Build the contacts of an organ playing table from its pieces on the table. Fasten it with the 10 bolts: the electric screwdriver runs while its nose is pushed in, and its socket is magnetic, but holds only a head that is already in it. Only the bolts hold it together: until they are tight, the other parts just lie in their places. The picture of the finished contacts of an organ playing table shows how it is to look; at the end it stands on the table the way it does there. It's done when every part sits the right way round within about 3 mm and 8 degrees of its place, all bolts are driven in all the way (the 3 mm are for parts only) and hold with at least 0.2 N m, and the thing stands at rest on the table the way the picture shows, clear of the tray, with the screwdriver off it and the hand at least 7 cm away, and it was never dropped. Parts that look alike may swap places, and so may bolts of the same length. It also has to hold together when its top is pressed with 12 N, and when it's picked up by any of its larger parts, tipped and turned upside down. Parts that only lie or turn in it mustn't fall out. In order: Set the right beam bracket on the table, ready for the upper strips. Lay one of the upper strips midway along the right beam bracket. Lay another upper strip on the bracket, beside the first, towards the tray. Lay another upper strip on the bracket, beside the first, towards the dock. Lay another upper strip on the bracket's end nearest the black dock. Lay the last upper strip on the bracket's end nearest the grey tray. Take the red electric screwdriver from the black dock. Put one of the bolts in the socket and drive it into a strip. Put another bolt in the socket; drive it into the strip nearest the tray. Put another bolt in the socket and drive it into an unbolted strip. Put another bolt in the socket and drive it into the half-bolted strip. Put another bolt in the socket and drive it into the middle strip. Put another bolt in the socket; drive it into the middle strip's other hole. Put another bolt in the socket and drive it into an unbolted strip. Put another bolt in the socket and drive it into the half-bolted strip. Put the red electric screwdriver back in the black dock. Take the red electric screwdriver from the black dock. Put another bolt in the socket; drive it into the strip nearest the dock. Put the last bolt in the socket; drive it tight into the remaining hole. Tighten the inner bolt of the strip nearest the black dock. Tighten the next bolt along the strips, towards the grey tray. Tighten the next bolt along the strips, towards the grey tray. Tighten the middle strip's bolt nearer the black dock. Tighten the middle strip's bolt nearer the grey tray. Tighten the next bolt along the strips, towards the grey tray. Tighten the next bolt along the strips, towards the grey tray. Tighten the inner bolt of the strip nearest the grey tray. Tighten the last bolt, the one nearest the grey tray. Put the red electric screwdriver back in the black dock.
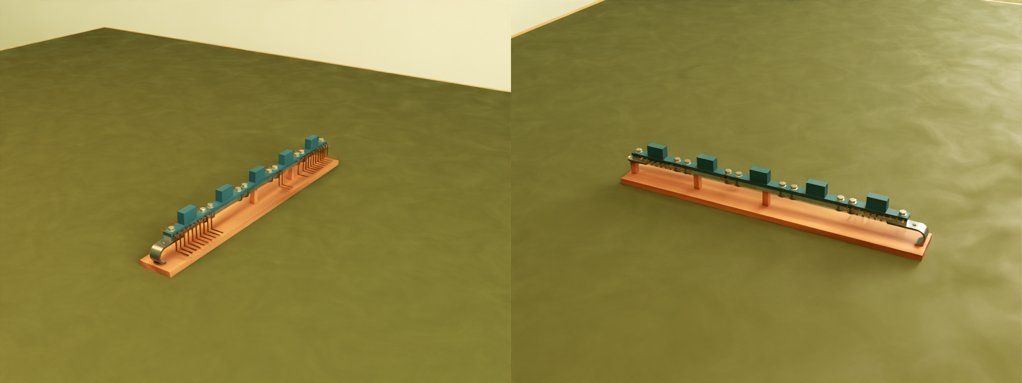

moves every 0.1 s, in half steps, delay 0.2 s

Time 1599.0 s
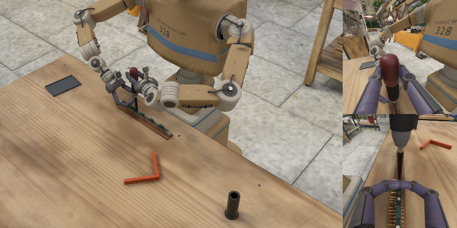C542 R451779575561556444432500426000t500494630i500505630e398728671 L463736579465510593593498536013t500492650i500463657e547722523

L502500508500470500500t508451460i492562483
L501500506500466500500t508452461i492562483
L501500504500474500500t508450457i492562483
Lt508452461i492562483
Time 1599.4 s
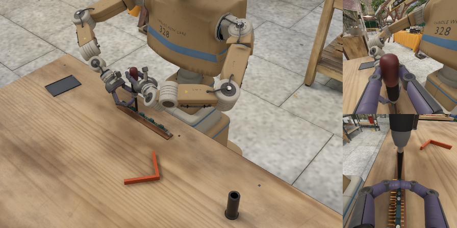C542 R451779576561555444432500426000t500494630i500505630e398728671 L463736580461511591592498540013t500492650i500463657e549725523

Lt508451459i492562483
Lt508450458i492562483
Lt508450458i492562483
Lt508451460i492562483
